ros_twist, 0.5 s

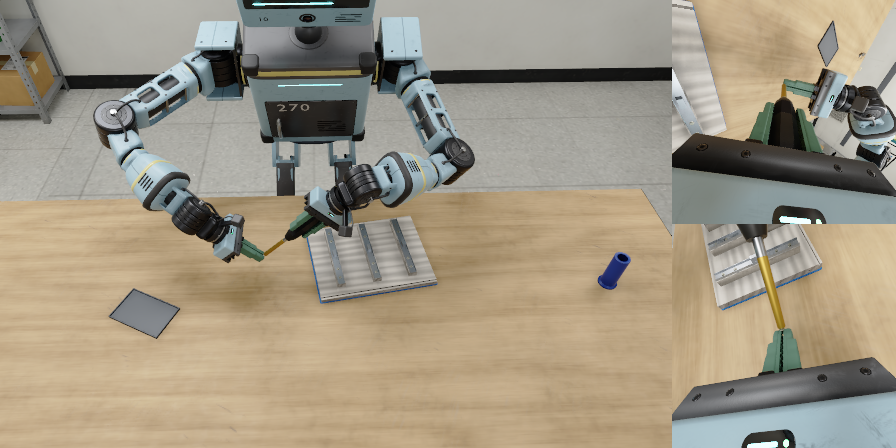R 523 -144 840, 0 68 -73, 100 -1 -1, 2. L 527 -31 940, -2 -70 -71, 0 -71 70, 29. Base. Camera 1385 19 1871, -68 3 -73, 4 100 0

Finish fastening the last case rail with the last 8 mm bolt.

right_twist: {linear: {x: 0.000, y: 0.006, z: -0.002}, angular: {x: -0.04, y: 0.00, z: 0.00}}
right_gripper: {position: 0.000}
left_twist: {linear: {x: 0.000, y: 0.000, z: 0.000}, angular: {x: 0.00, y: 0.00, z: 0.00}}
left_gripper: {position: 0.000}
cmd_vel: {linear: {x: 0.000, y: 0.000}, angular: {z: 0.000}}
